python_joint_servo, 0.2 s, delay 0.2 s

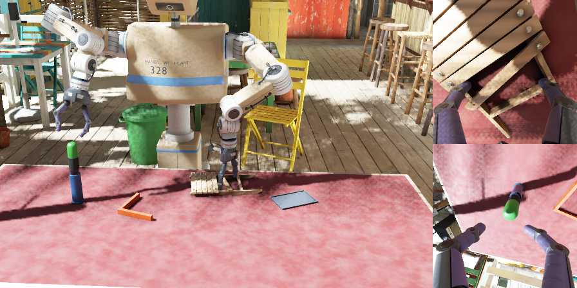R joints 123 27 -124 99 -74 6 67, 467 -312 275, 25 -22 -94, 3 98 -22, 64, tips 0 -41 146, 0 40 146. L joints 79 30 -115 104 -62 -17 138, 317 228 24, 0 0 -100, -92 40 0, 116, tips 0 66 147, 0 -66 146. Torso joints 538. Base. Camera 1935 267 828, -93 -5 -37, -5 100 0
right.servo_j([2.140, 0.470, -2.170, 1.735, -1.283, 0.113, 1.175])
right.gripper.move(0.064)
right.move_thumb(0.000, -0.041, 0.146)
right.move_index(0.000, 0.040, 0.146)
left.servo_j([1.373, 0.519, -2.002, 1.809, -1.083, -0.299, 2.410])
left.gripper.move(0.116)
left.move_thumb(0.000, 0.066, 0.147)
left.move_index(0.000, -0.066, 0.146)
torso.move(0.538)
base.move(0.000, 0.000, 0.000)

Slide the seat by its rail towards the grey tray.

right.move_index(0.000, 0.041, 0.147)
left.servo_j([1.363, 0.662, -1.998, 1.844, -1.061, -0.319, 2.434])
left.gripper.move(0.119)
left.move_thumb(0.000, 0.069, 0.146)
left.move_index(0.000, -0.068, 0.146)
